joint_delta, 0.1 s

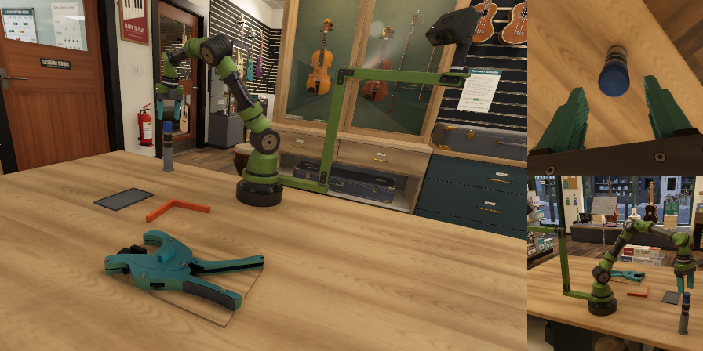R joints 46 32 -71 89 5 86 156, -53 -448 235, -7 -13 -99, -87 50 -1, 58. Camera 854 318 388, -89 -32 -31, -37 93 9

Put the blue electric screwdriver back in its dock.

R500499499495495508499500
